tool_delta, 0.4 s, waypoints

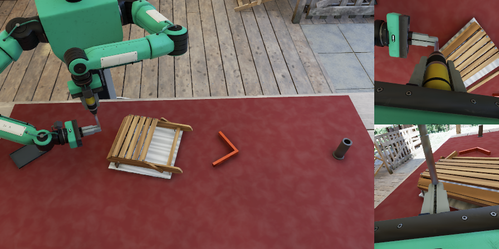R -366 1019 817, 92 11 39, 39 1 -92, 2. L -359 877 821, 1 100 0, 92 -1 39, 34. Base. Camera 1136, 1 77 64, 100 -1 0

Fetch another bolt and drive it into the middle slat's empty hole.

R501500500500501500498 L501500498501500500467 B500500500
